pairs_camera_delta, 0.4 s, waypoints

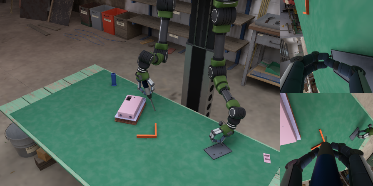R 55 -6 1780, 34 91 24, 89 -23 -40, 26, tips 0 -24 145, 12 19 146, -12 19 146. L 443 298 1673, -80 59 11, 56 67 48, 0, tips 0 3 128, 12 -3 130, -12 -3 130. Base. Camera 1231, -1 -84 -55

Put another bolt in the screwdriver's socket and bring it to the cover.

R: position x=+57 y=+60 z=-86 rotation rx=-2.5 ry=-4.3 rz=-8.3 grip=-15 thumb thumb_x=+0 thumb_y=+20 thumb_z=-7 index index_x=+0 index_y=-20 index_z=-8 middle middle_x=+0 middle_y=-17 middle_z=-6 | L: position x=-10 y=-5 z=-4 rotation rx=+6.3 ry=-11.9 rz=-0.4 thumb thumb_x=+0 thumb_y=-2 thumb_z=-1 index index_x=+0 index_y=+3 index_z=-2 middle middle_x=+0 middle_y=+4 middle_z=-2 | base forward=+0 left=+0 turn_left=+0.0
